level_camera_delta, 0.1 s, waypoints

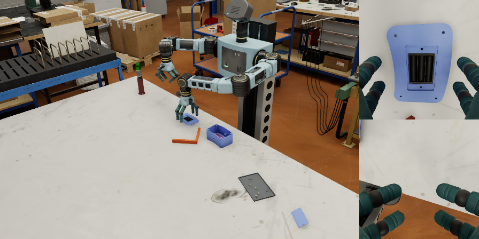R -115 763 1746, 0 100 0, -85 0 53, 35, tips 19 -26 110, 19 26 110, -19 26 110, -19 -25 110. L -9 892 1548, 0 100 0, 81 -1 58, 94, tips 19 55 131, 19 -55 131, -19 -55 131, -19 55 131. Base. Camera 929, -3 51 86, 100 6 0

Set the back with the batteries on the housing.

R501500499499500500501t500500500m500500499r500500500 L501516500500500500501t500500500i500500500m500500500r500500500 B500499500
